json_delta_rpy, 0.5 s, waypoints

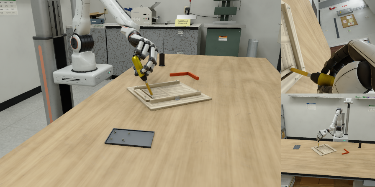R 558 -354 898, -3 -68 -73, 90 -34 28, 25, tips 23 41 177, 34 90 179, 8 84 178, -15 62 79, -31 60 72. Base. Camera 857 -1341 1167, -28 90 -34, 96 29 -1

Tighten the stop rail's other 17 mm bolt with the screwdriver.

{"arm": {"position": {"x": 15.4, "y": 2.7, "z": 26.0}, "rotation": {"roll": -1.6, "pitch": 8.7, "yaw": -0.1}, "grip": 0.07, "thumb": {"thumb_x": 0.8, "thumb_y": 13.8, "thumb_z": -2.9}, "index": {"index_x": -1.3, "index_y": -7.6, "index_z": -2.2}, "middle": {"middle_x": -0.1, "middle_y": -4.2, "middle_z": -2.0}, "ring": {"ring_x": -0.2, "ring_y": 0.0, "ring_z": -0.4}, "little": {"little_x": 0.8, "little_y": 0.1, "little_z": 0.2}}, "base": {"forward": -0.1, "left": 0.1, "turn_left": 0.0}}
